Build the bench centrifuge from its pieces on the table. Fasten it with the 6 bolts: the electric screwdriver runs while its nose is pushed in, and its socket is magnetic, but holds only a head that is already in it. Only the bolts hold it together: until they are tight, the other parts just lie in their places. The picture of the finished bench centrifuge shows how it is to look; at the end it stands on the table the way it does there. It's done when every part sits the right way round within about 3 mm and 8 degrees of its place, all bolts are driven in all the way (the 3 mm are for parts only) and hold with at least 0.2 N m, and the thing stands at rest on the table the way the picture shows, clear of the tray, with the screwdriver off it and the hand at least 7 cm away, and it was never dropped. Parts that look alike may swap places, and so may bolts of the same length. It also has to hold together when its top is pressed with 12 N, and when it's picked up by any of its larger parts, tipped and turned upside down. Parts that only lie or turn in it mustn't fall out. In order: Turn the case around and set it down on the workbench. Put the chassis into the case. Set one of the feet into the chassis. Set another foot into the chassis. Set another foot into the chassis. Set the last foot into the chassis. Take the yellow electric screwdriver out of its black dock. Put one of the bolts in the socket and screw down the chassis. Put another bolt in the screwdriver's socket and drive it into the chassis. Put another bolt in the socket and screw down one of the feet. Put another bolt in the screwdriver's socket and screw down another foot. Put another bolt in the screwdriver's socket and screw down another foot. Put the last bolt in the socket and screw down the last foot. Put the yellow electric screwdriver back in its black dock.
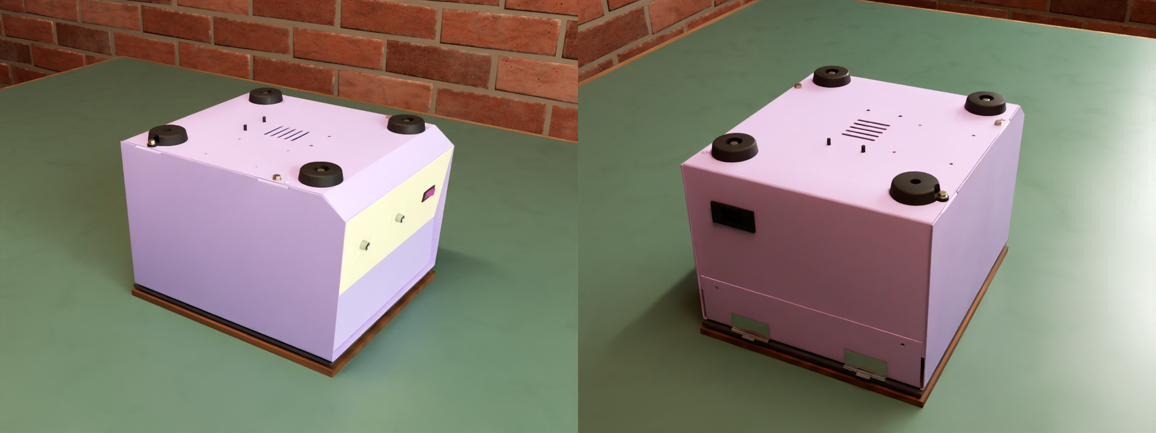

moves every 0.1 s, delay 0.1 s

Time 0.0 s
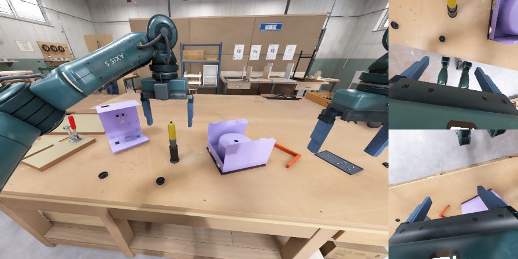C529 R582548310500600501400500508110e615495241 L480546337499600500600501493110e420524308 E505529

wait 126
E498507
E492527
E484552
E480567
E482560
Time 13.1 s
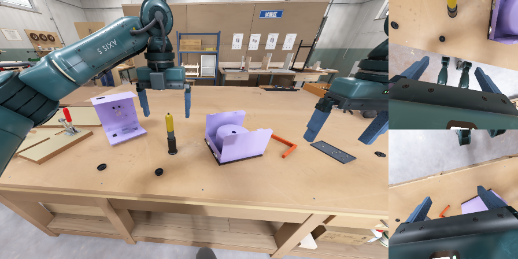C534 R580546312500600501400500506110e614493245 L477544337499600500600501496110e418522306 E504534

hold
hold
hold
hold
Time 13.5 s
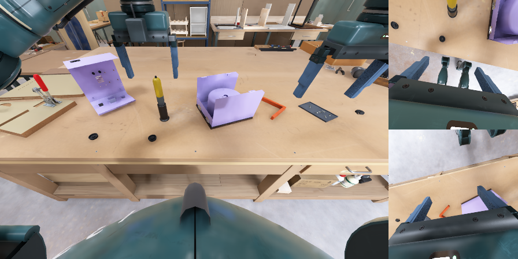C546 R574542319500600501400500499110e613489253 L470540337499600500600501502110e413517303 E500546

hold
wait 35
R500497500 L500497500
R500492500e500492500 L500492500e500492500
R500486500e500485500 L500486500e500486500
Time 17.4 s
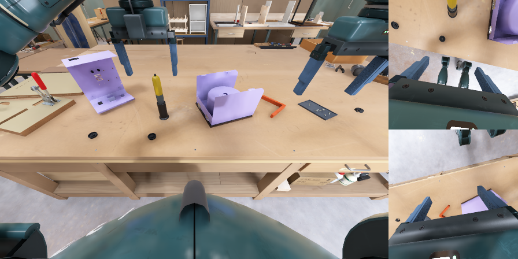C546 R574541319500600501400500499110e613489254 L470539337499600500600501502110e413517303 E500546

R500482500e501480500 L500482500e499481500
R500479500e500478500 L500479500e499478500
R500474500e500474500 L500474500e500474500
R500471500e500470500 L500471500e500471500
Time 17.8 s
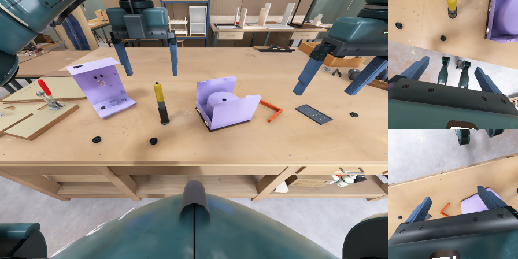C546 R574541319500600501400500499110e613490254 L470540337499600500600501502110e413518303 E500546

R500468500e501467501 L500468500e499467500
R500465500e502463501 L500466500e499464501
R500464500e504459502 L500464500e498463503
R500463500e507456503 L500463500e497462504
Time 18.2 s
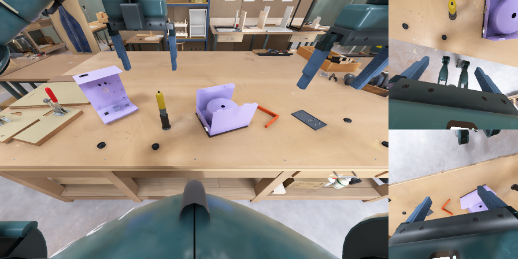C546 R574537319500600501400500499110e611488253 L470535337500600500600500502110e414515302 E500546

R500463500e509452504 L500462500e496460506
R500463500e512449505 L500463500e495460507
R500464500e515447507 L500464500e493461509
R500466500e518446508 L500465500e492461511
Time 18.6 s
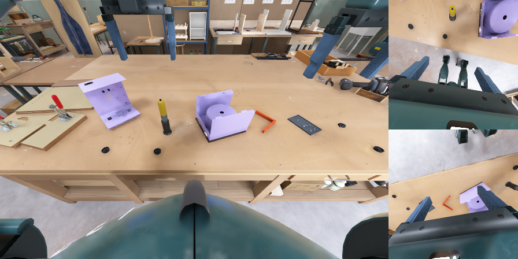C546 R574531319500600501400500499110e609485252 L470529337500600500600500502110e415509300 E500546

R500469500e520445508 L501468500e491463513
R500472500e521446509 L501472500e489465514
R500475500e523447509 L501476501e488468515
R500480499e524451509 L500480501e488473516
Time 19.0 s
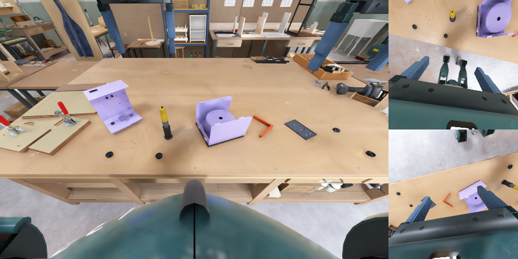C546 R574528319500600501400500499110e607484251 L470526337500600500600500502110e416506299 E500546

R500484500e524455509 L500484501e488477516
R500489500e523461510 L500489500e488482515
R500494500e522469509 L501493500e489487514
Re519476508 Le491493512
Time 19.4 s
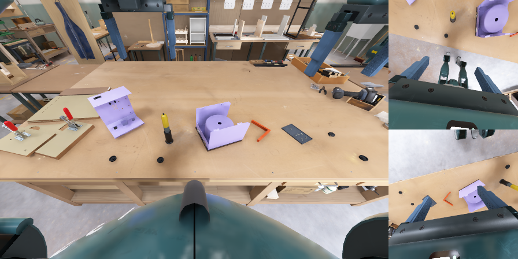C546 R574531319500600501400501499110e608485252 L470530337500600500600500502110e416509300 E500546

Re515483507 Le493497510
Re513485506 Le494498509
Re513484506 Le494496508
Re513484506 L500499500e494497509
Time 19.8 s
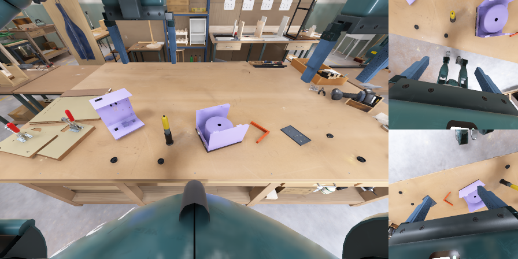C546 R574533319500600501400500499110e610485252 L470532337500600500600500502110e415510301 E500546

hold
B507504500
B520510500
B534518500
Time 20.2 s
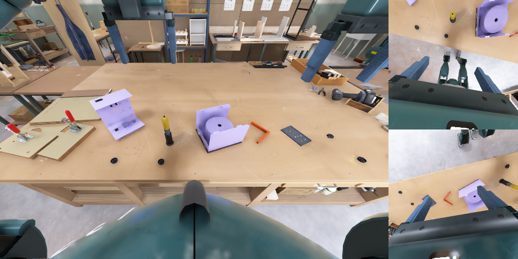C546 R574533319500600502400500499110e610485252 L470532337499600500600501502110e415510301 E500546

B544523501
B548525501
B545523500
B537519500
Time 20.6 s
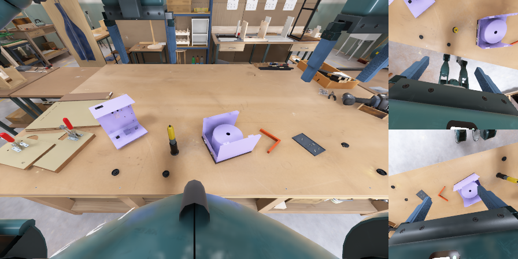C546 R574533319500600501400500499110e611485249 L470532337500600500600500502110e417510298 E500546

B524512500
B509505500
hold
hold
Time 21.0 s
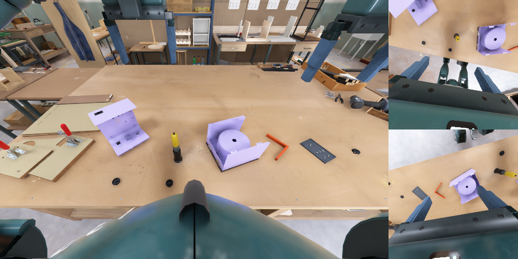C547 R574533319501600501400501499110e610485252 L470532337500600500600500502110e415510300 E500546

hold
hold
hold
hold
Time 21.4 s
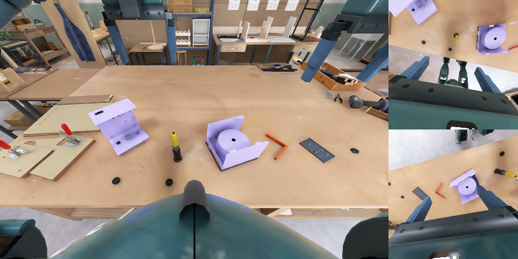C546 R574533319500600501400500499110e610485252 L470532337500600500600500502110e415510300 E500546

hold
hold
hold
L500500500
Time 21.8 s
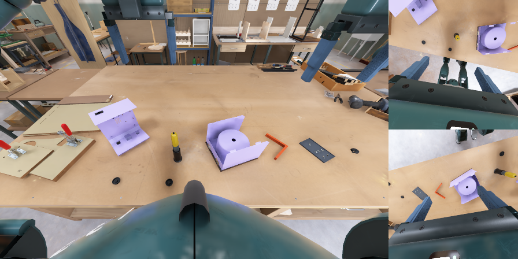C546 R574533319500600501400500499110e610485252 L470532337500600500600500502110e415510301 E500546

hold
hold
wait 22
R502500500500501500500
R505499499501503500500
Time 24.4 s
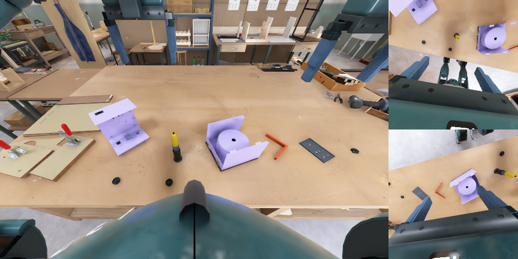C546 R574533319500600501400500499110e610485252 L470532337499600500600501502110e415510301 E500546

R510499498501504501500
R513499497502506502500
R517498496502508502500
R519498495502509502500
